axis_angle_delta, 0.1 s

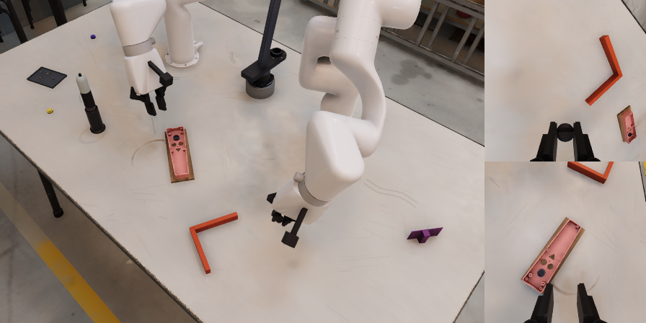R 403 -47 171, 11 37 -92, 99 -4 11, 28. L 439 440 150, 8 -39 -92, 44 -81 38, 18. Camera 933 750 1001, -49 -43 -76, -67 74 1

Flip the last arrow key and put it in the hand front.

right position: 1.2 -0.5 2.0; rotation: 0.50 0.26 -0.83 17.5
left position: 0.5 -4.5 2.5; rotation: -0.59 -0.43 -0.69 13.8; gripper: 0.9
